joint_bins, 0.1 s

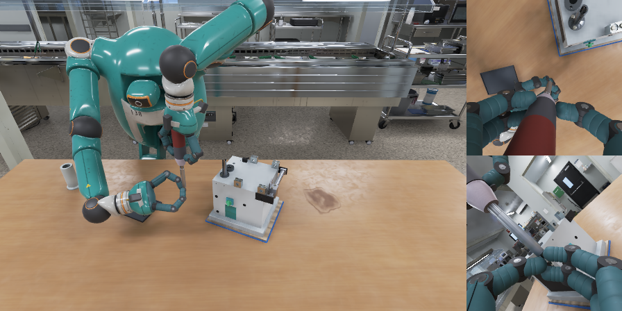R joints 70 0 -27 26 -49 77 -154, 508 191 152, -22 97 14, 68 25 -68, 0, tips 0 -6 129, 12 7 131, -12 4 130. L joints 129 60 -117 87 -50 73 86, 510 192 253, -11 -9 -99, 65 75 -14, 21, tips 0 19 128, 12 -16 130, -12 -21 129. Torso joints 458. Base. Camera 1057 323 607, -84 0 -54, 0 100 0

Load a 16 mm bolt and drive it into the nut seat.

128 128 128 128 128 128 128 0 128 128 128 128 128 128 128 128 128 128 128 128 128 128 128 127 12 128 128 128 128 128 128 128 128 128 128 128 128 128
